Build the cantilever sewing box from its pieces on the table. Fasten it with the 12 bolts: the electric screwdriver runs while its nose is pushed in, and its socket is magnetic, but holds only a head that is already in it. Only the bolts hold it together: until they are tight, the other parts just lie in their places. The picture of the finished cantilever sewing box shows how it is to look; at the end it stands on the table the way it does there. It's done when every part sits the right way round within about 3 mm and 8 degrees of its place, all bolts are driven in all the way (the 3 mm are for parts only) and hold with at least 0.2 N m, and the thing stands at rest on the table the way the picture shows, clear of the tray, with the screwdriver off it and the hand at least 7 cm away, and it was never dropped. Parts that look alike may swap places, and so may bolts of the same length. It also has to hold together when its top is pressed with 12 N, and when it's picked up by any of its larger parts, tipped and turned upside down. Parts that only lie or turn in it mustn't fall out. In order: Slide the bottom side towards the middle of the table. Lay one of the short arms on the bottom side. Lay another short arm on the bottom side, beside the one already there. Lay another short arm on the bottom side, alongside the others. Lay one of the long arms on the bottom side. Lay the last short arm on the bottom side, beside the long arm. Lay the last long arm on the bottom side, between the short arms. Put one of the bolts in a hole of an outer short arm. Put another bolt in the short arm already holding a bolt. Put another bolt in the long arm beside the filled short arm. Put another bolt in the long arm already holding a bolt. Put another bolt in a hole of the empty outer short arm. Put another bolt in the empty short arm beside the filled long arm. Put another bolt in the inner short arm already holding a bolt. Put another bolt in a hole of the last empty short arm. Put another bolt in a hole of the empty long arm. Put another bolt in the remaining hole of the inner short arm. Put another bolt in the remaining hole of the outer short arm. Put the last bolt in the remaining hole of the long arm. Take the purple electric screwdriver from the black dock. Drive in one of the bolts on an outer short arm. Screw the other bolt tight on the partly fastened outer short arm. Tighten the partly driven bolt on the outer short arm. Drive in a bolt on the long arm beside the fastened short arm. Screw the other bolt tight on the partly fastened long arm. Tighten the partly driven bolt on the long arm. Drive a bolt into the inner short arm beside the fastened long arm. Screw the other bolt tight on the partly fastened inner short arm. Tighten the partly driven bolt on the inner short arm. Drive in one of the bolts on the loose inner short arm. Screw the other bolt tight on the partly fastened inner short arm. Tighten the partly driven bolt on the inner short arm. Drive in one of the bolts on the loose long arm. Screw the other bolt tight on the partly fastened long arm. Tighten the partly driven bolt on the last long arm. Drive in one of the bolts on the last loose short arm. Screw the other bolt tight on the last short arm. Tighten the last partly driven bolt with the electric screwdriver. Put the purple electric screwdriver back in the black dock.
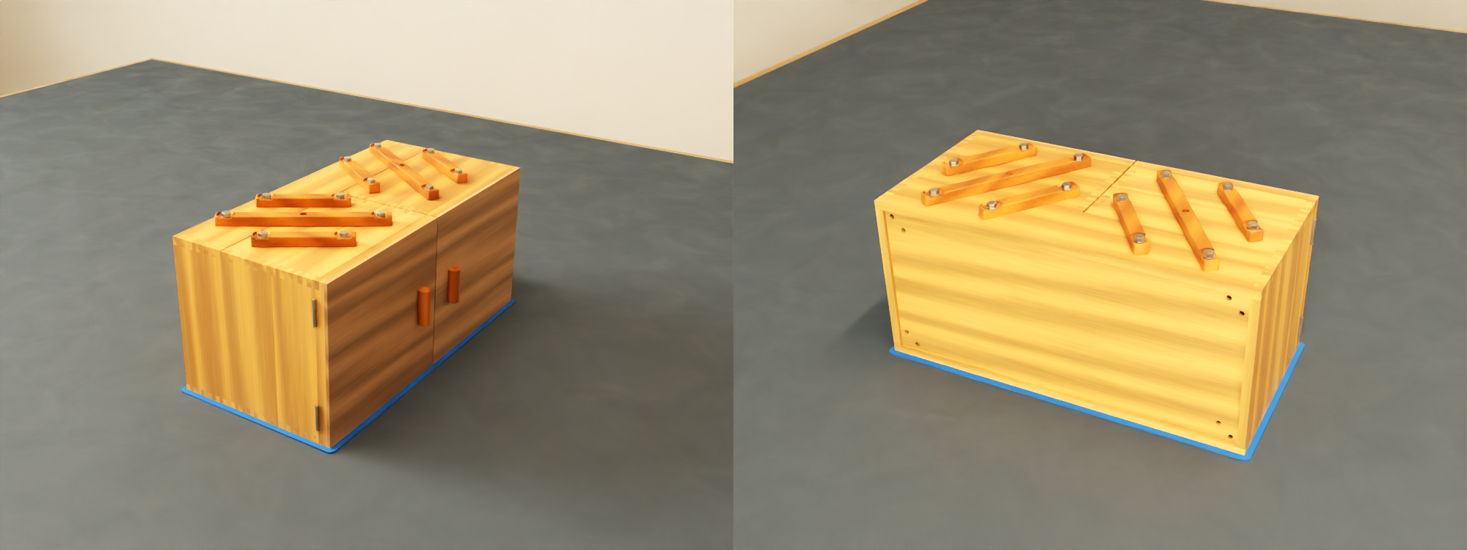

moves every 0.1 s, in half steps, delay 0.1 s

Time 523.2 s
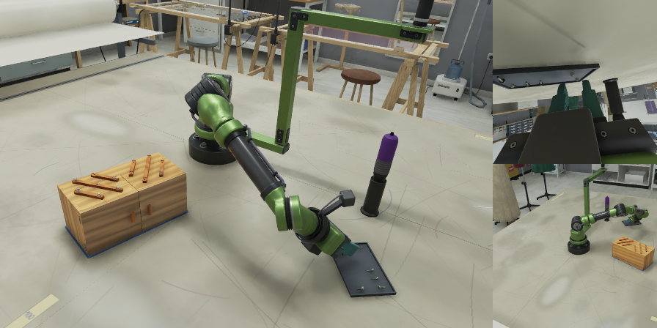C531 R569640408572559537454500589025e485575444

R498500500509500484500
R500500500504500494500
hold
hold
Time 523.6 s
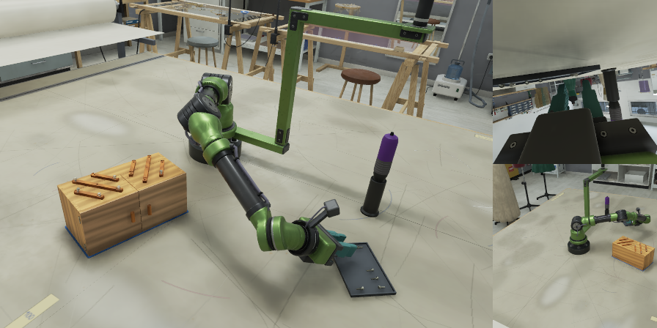C531 R568640408579545541454500589025e482583443

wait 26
R500500500500500500486
R500500500500502500500
R500502502
hold
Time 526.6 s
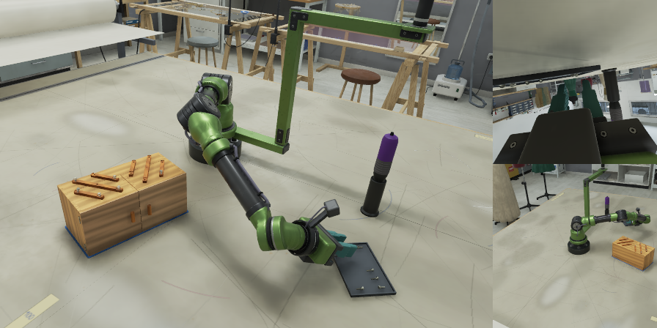C531 R568640408579546540454500589025e482582443

R500504502
R500504502
R500504502
R500504500
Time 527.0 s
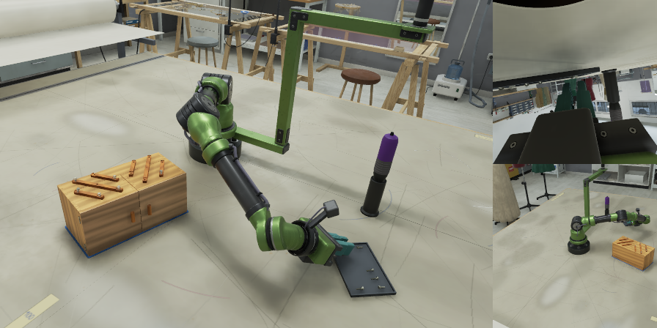C531 R568641408579546541454500589011e482582443

R502506500
R502506500
R500506500
R500508498
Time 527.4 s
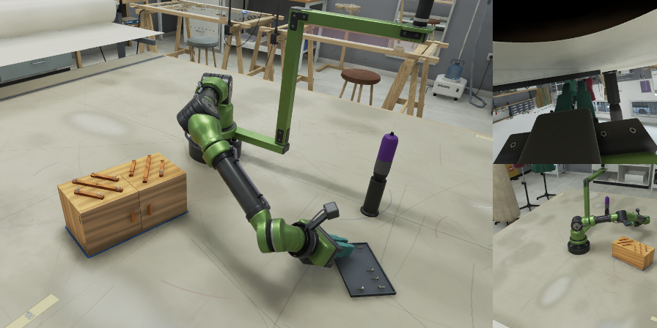C531 R568642408579546540454500589011e482583443

R500508498
hold
R498504500
hold
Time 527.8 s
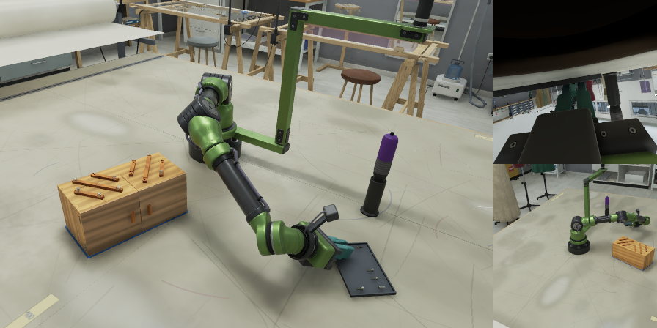C531 R568643408579546541454500589011e482584443

R500504500
R500502500500502500489
hold
R500500500500500500500
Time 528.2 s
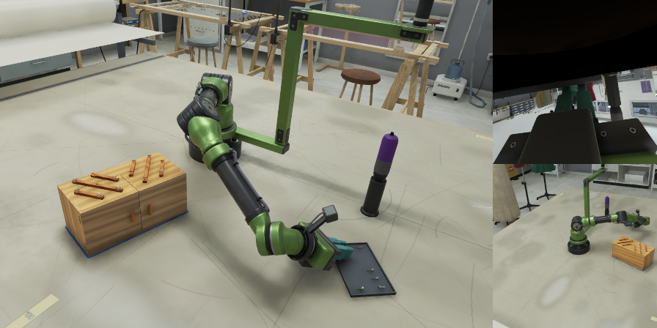C531 R568644408580546540455500589011e482584443

hold
hold
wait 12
R498494500
R492480502500502502500e480484503
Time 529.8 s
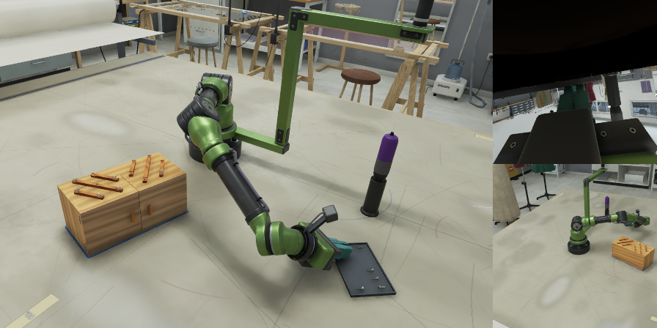C531 R568644408580545540455500589006e482584443

R482466505498508504500
R464460506495518510500
R444462511495526514500
R431470514495530518500
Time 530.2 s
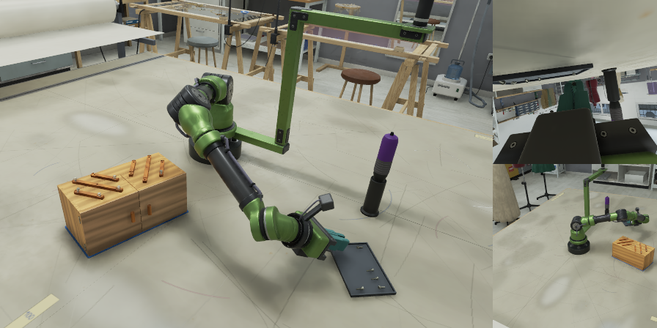C531 R564638409580549534461500592006e475576445

R425476514495532520500
R425480512495532520500
R426482512497532520500
R427480514499532520500
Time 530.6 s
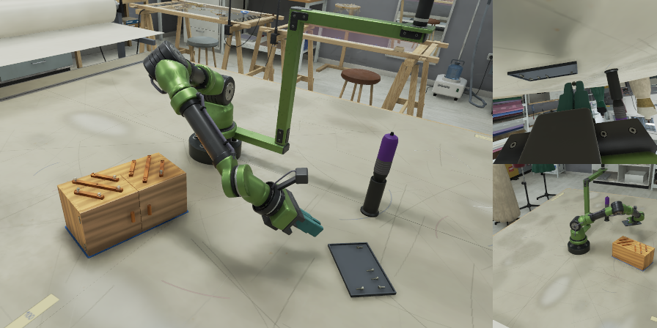C531 R549632412578561512484501599006e462556456

R427478514501532522500
R428480512501532522500
R430482510503532520500
R430484510503534520500
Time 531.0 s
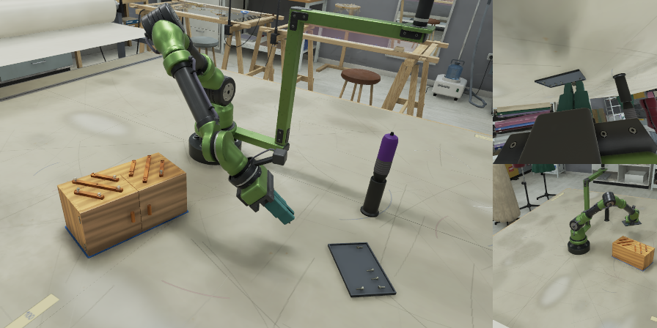C531 R533628414568573494508500600006e460540470

R430486510505534520500
R430486512507532520500
R430484512507532520500
R428482510509532520500
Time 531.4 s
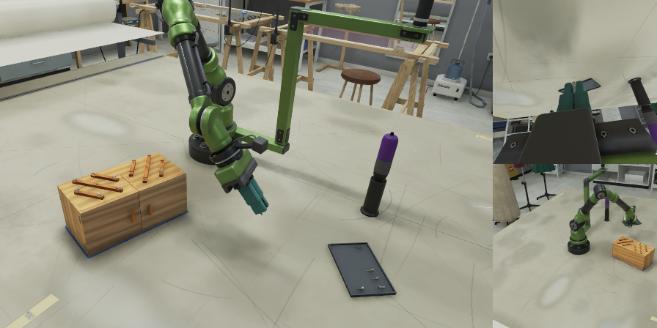C531 R518624417554582481533500594006e465528483

R426482508509532520500
R428478508511532519500
R428476506513534517500
R426478506513534517500
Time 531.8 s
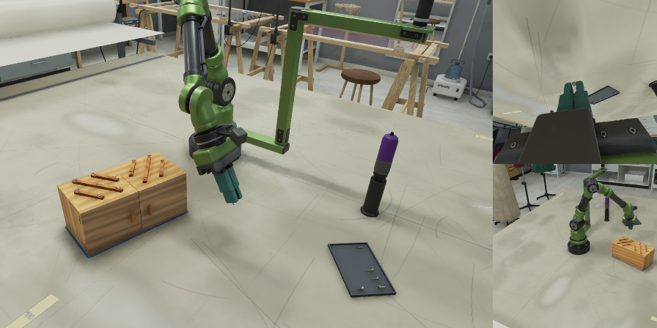C531 R502620419537590476555500584006e473521494

R424480508513532517500
R426482508515532515500
R426484510515534513500
R426484512517534513500
